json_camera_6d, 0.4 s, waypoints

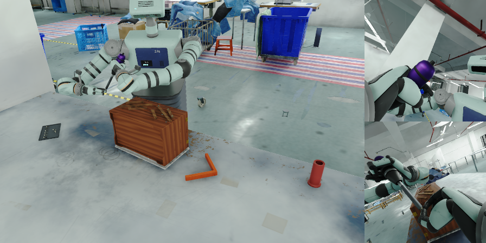R -367 -149 1359, 89 2 46, 43 32 -84, 0, tips 15 34 89, 16 45 91, 6 37 55. L -295 -293 1345, 11 -46 88, 86 49 15, 0, tips 10 -35 97, 17 -28 98, 5 -37 69. Base. Camera 750, -4 -87 -49
{"right": {"position": [-0.367, -0.149, 1.359], "rotation": [0.166, -0.946, -0.279, 0.433, 0.324, -0.841], "gripper": 0.000, "thumb": [0.015, 0.034, 0.089], "index": [0.016, 0.045, 0.091], "middle": [0.006, 0.037, 0.055]}, "left": {"position": [-0.295, -0.293, 1.345], "rotation": [0.502, -0.740, -0.447, 0.858, 0.491, 0.150], "gripper": 0.000, "thumb": [0.010, -0.035, 0.097], "index": [0.017, -0.028, 0.098], "middle": [0.005, -0.037, 0.069]}, "base": [0.000, 0.000, 0.000]}

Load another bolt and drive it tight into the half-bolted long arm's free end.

{"right": {"position": [-0.366, -0.149, 1.359], "rotation": [0.168, -0.946, -0.279, 0.433, 0.325, -0.841], "gripper": 0.000, "thumb": [0.017, 0.044, 0.084], "index": [0.018, 0.035, 0.085], "middle": [0.006, 0.038, 0.053]}, "left": {"position": [-0.297, -0.295, 1.347], "rotation": [0.501, -0.748, -0.436, 0.859, 0.493, 0.141], "gripper": 0.000, "thumb": [0.026, -0.053, 0.089], "index": [0.021, -0.008, 0.083], "middle": [0.005, -0.036, 0.062]}, "base": [0.000, 0.000, 0.000]}
